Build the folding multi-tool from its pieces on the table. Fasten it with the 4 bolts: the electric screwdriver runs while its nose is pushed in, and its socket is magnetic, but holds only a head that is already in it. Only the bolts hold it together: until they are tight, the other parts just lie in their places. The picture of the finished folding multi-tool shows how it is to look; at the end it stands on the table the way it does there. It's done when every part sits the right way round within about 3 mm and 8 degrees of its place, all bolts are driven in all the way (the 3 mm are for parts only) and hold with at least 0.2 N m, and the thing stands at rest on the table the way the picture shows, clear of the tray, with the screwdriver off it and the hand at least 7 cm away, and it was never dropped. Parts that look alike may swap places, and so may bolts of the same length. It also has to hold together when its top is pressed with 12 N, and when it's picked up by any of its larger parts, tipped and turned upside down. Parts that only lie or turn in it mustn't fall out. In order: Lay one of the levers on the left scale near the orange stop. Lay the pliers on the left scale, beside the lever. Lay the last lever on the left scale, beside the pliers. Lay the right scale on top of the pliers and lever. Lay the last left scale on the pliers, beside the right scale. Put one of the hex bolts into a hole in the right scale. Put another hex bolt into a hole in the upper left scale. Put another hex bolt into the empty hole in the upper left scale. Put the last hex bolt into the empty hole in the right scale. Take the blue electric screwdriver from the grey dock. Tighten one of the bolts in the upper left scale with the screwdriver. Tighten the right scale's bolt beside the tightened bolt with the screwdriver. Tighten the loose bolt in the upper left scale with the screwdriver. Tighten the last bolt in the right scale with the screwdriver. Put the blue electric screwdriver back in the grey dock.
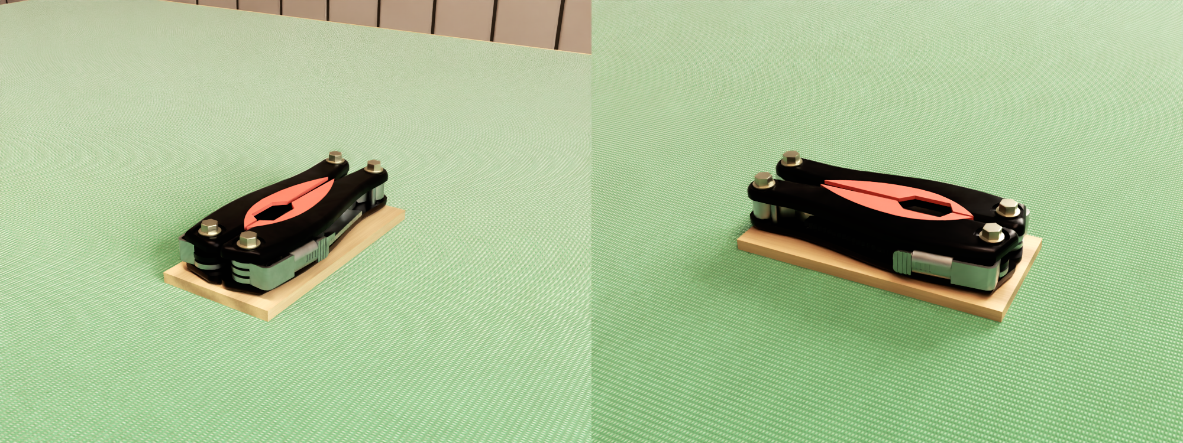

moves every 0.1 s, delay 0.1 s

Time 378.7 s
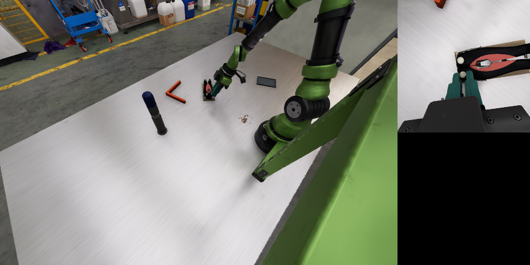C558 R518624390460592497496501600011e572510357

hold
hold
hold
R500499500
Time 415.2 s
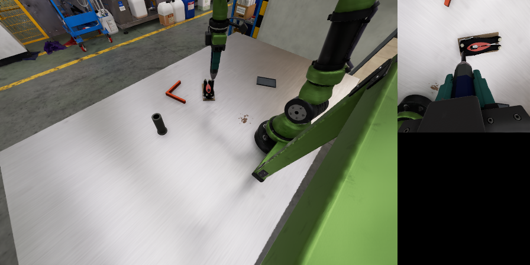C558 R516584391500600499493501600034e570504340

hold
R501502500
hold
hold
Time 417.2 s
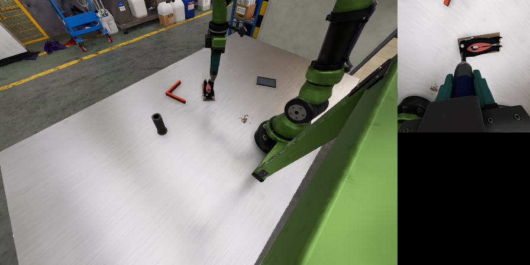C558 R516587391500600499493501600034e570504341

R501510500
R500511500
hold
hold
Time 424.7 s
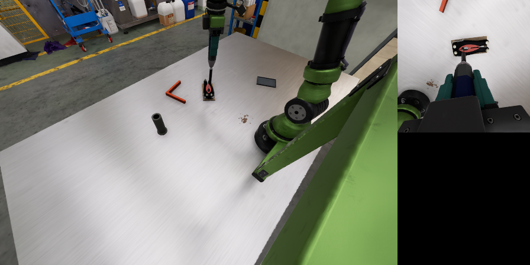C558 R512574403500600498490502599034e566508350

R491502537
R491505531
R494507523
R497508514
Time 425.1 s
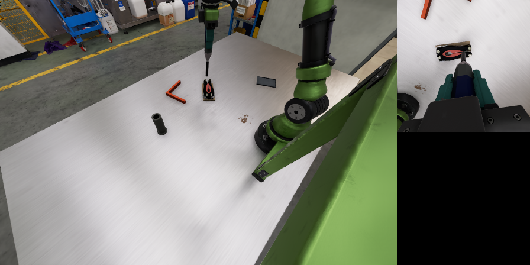C558 R509575418500600499490501599034e560515361

R499505507501500500500
hold
hold
hold
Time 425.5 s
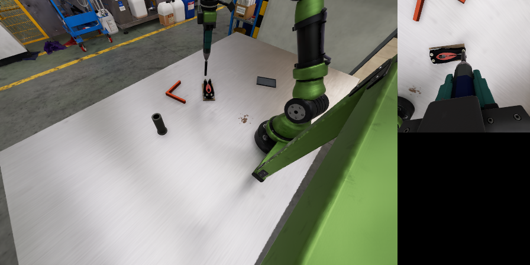C558 R508577421500600500490500599034e560516362

hold
R500499500
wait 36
R500502500
R500509501499500500500
R500513501
R500512500
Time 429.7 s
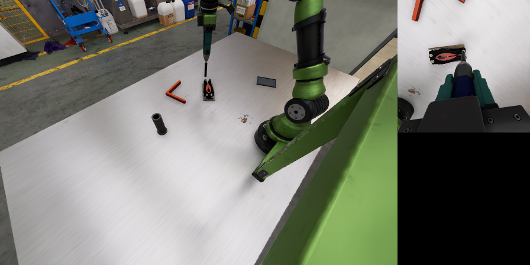C558 R508581421500600499490501599034e560517363

R500508499
R500505499
R500503500
R500502500
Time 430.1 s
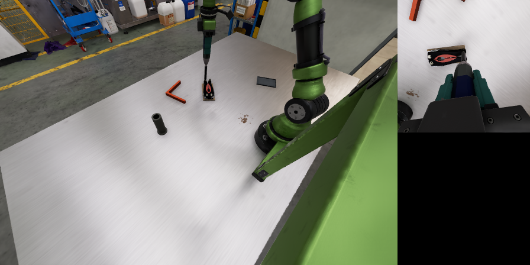C558 R508584421500600499490501599034e560517363

R500503500
R500504500
hold
R500503500
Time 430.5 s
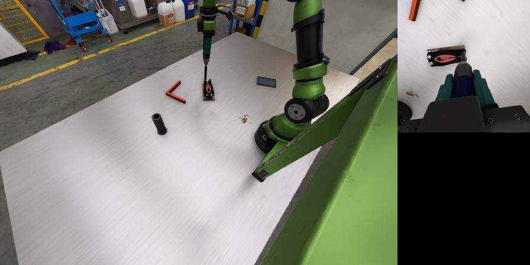C558 R508584421500600499490501599034e560517363

R501504500
hold
R500504500
R500504500
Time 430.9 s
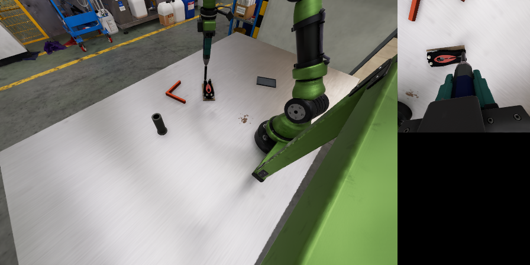C558 R508585421500600499490501599034e560517364

R500503500
hold
R500504500
hold
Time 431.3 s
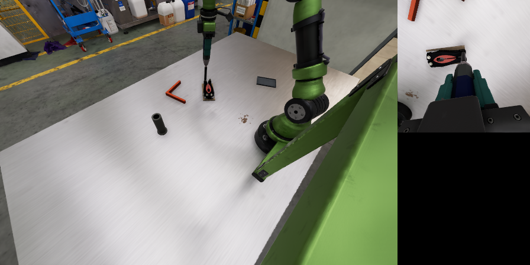C558 R508586421500600499490501599034e560517364

hold
hold
hold
hold
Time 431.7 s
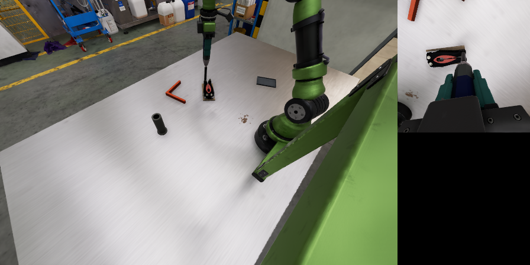C558 R508586421500600499490501599034e560517364

hold
R500504499
R500506499
R500507500
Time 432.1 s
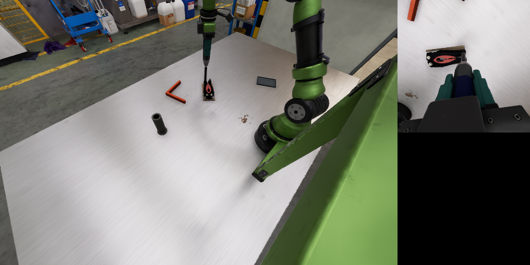C558 R508586421500600499490501599034e560517364

R500508500
R500508500
R501508500
R501509500
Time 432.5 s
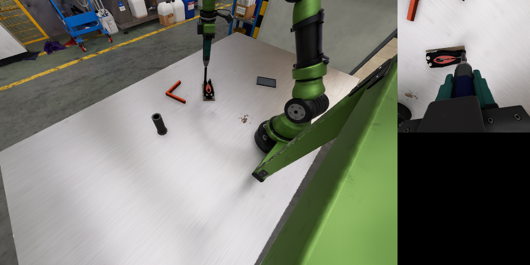C558 R508587421500600499490501599034e559517364

hold
R500510500
hold
R500510500
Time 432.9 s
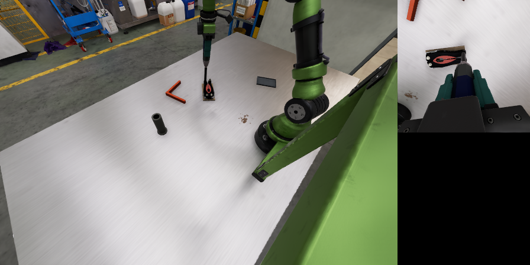C558 R508587421500600499490501599034e559517364

hold
R500510500
hold
R500510500
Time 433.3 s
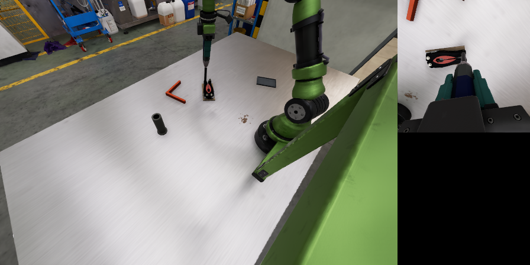C558 R508587421500600499490501599034e559517364

hold
hold
hold
hold
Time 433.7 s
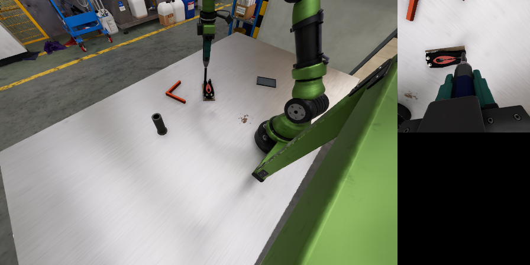C558 R508587421500600499490501599034e559517364

hold
hold
hold
hold
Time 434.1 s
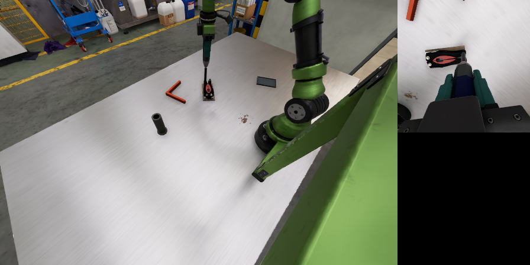C558 R508587421500600499490501599035e559517364

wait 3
R500509500500498500500
R500506500500496500500
R499486501
R498466502
R498469502
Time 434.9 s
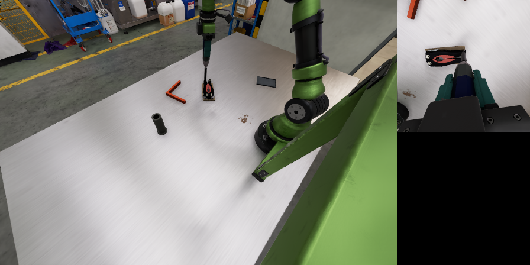C558 R508584421501600498486502599035e559517364

R499486501
hold
hold
hold
hold
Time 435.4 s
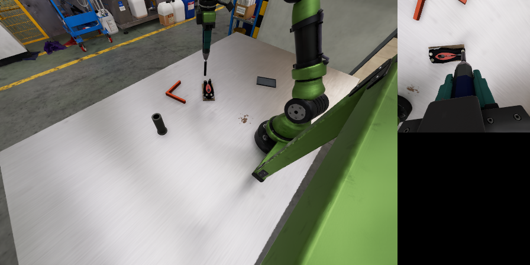C558 R507578422500600499486501599035e559517364

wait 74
R506501499
R519507497
R525511497501500500500
R516510498
R504507499
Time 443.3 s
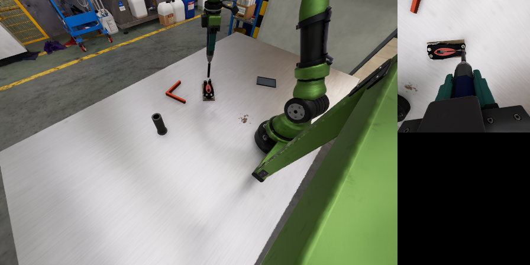C558 R515582421500600500486500599035e564514361

R500505500
R500505500
R500503500
R500503500
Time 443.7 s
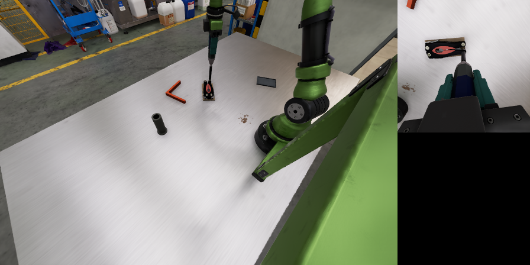C558 R515584421500600500486500599035e563514361

R500504500
hold
R501504500
R501504500
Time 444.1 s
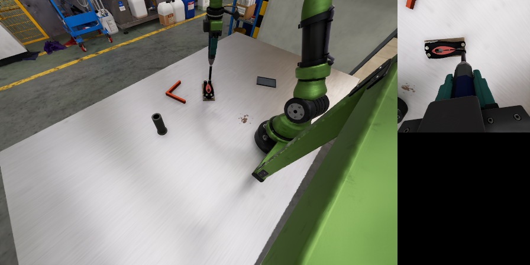C558 R515584421500600500486500599035e563514361

R500504500
R500503500
hold
R500503500
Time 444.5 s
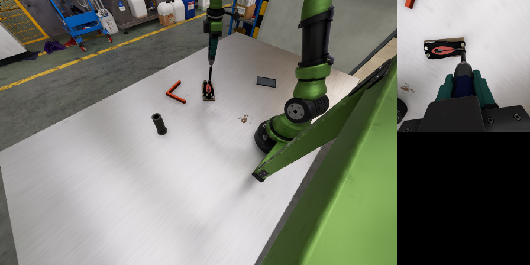C558 R515585421500600500486500599034e563514361

R500504500
hold
hold
hold
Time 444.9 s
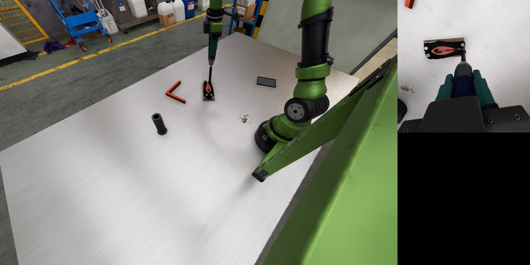C558 R515585421500600500486500599034e563514361

hold
hold
hold
R500503500
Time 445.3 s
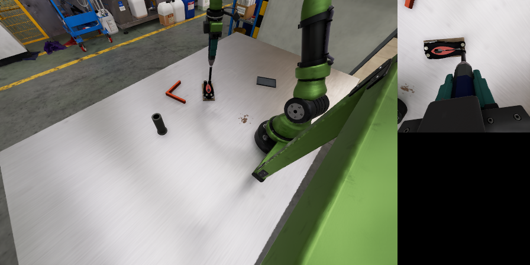C558 R515586421500600500486500599034e563514361

R500504500
R500506500
R500507500
R501508500
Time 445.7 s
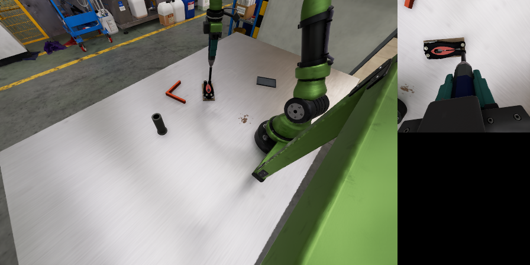C558 R515586421500600500486500599034e563514361

R501508500
R501509500
R500510500
R500510500
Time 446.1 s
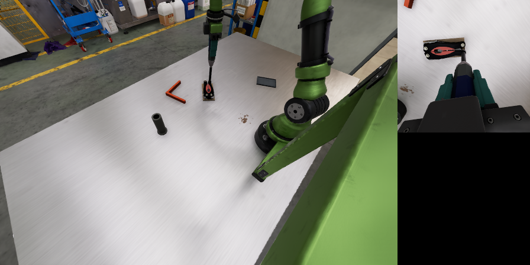C558 R515587421500600500486501599034e563514362

R500511500
hold
hold
R501511500
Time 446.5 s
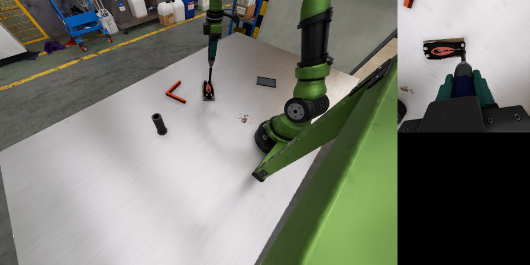C558 R515587421501600499486501599034e563514362

hold
hold
R500511500
hold
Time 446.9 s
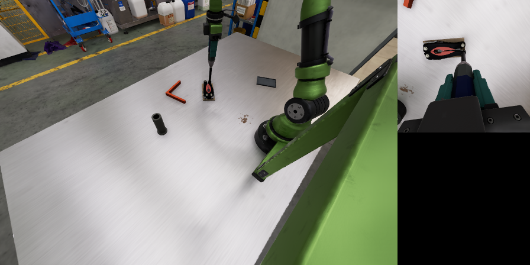C558 R515587421500600499486501599034e563514362

hold
R501511500
hold
hold
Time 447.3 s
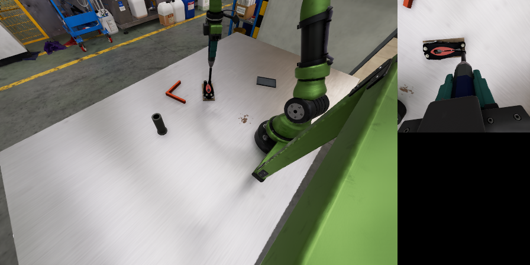C558 R515587421500600499486501599034e563514362

hold
hold
hold
hold
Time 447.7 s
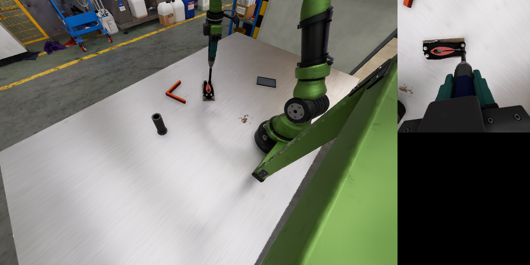C558 R515587421500600500486500599034e563514362

hold
hold
R501510500500498500500
R501508500500497500500
R499492501500497500500
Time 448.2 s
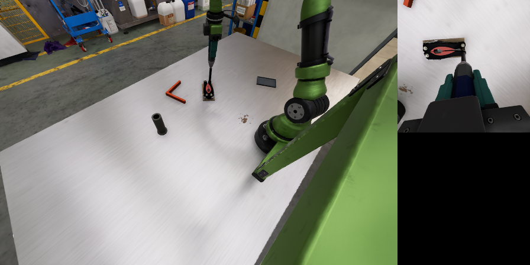C558 R515587421500600500484500599034e563514362

R497471503
R497470503
R498483501
hold
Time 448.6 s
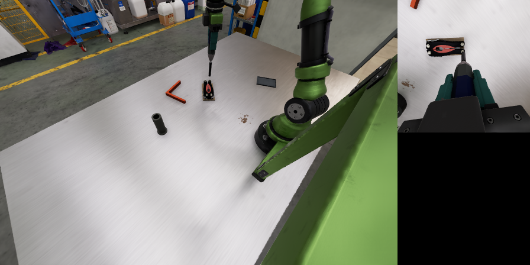C558 R514579422500600499482501598034e563514361

hold
R500499500
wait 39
R500498500
R499489498500502500500
R497478494500504500500
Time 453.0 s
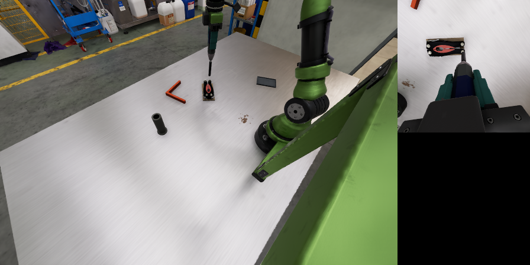C558 R514578421500600499483501599034e563514361

R490471486500509500500
R484470478500514500500
R479473470500517500500
R477478465500519500500
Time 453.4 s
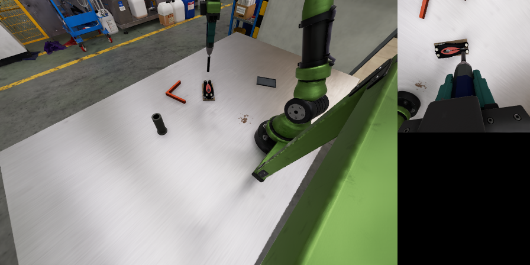C558 R509567414500600500499500600034e561512356

R475484461500520500500
R473487460500519500500
R471489460500519500500
R471489460500519500500
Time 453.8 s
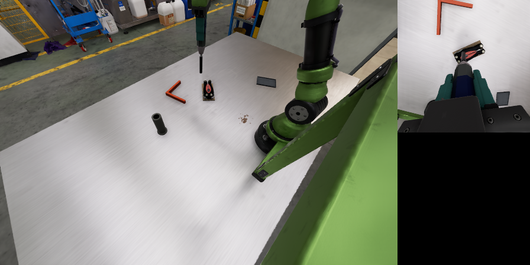C558 R499561400501600500524500597034e559510350

R472491460500519500500
R473494459499519501500
R472496459499519501500
R471496459500519500500
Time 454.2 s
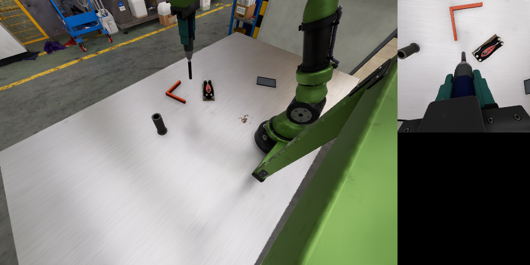C558 R486557380500600500553500585034e553510344

R471497459500520500500
R472498459500520500500
R473499459499519500500
R472500460500519501500
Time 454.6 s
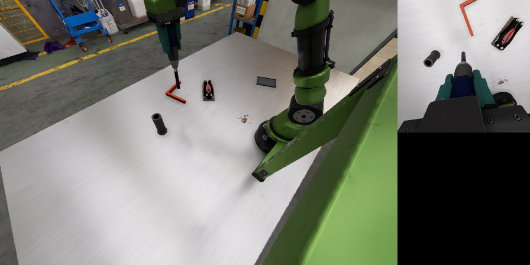C558 R473556362501600500575500566034e545513339

R472502461500521501500
R472504462500521500500
R473505463500521500500
R476506466500520500500
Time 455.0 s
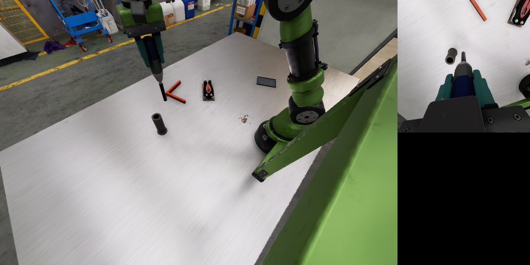C558 R461558346501600500592499540034e534519333

R483507475500517501500
R489508485500512501500
R495505493500507500500
hold
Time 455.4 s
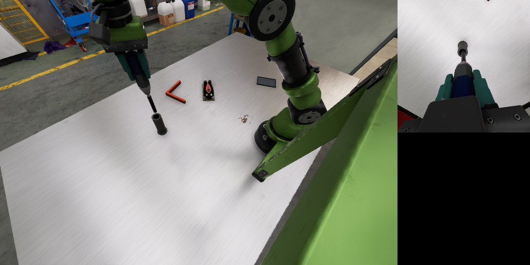C558 R455561336500600500598500520034e530523330

hold
hold
R500499500
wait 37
R501501500
R501506500
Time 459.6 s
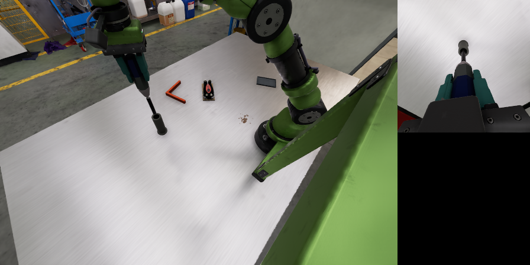C558 R454562336501600500598499518034e530523330

R501510500
R500511501
R500512501
R500514500
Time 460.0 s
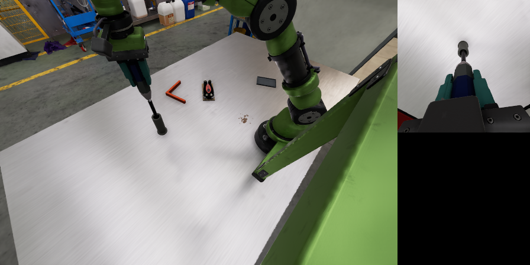C558 R455566336500600500598500518034e531522331

R500518500
R501524500e504498506
R501528500
R501529500
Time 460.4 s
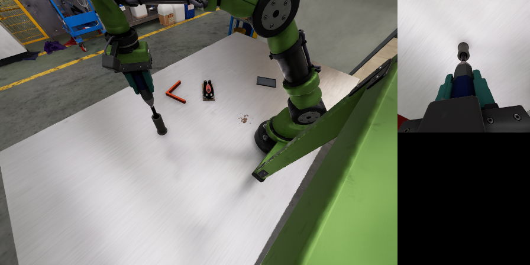C558 R455576336501600500598499518034e532521332

R500527499
R500523499
R500518499
R500514500
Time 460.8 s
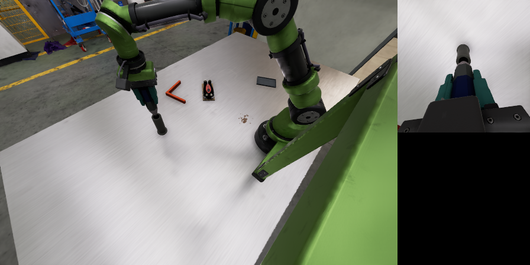C558 R455586336501600500598499518034e532521333

R499510500
R499507500
R500504500
hold
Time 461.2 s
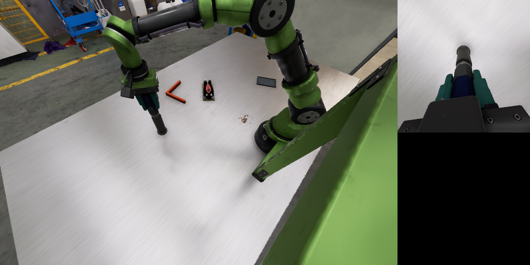C558 R455592336501600500598499518034e531522333

R500500500
hold
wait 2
R500500500499500500518
hold
